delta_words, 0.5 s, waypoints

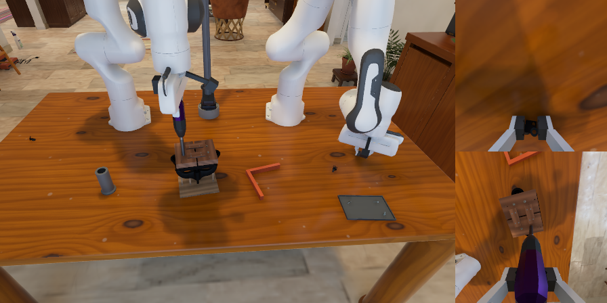R -128 355 624, 0 100 0, -3 0 -100, 32. L 531 654 802, 0 100 -1, -88 0 48, 15. Camera 669, 1 63 78, 100 -1 0

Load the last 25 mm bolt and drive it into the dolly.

R down 3 tipaway 0 close 9 L right 0 tipaway 0 close 4
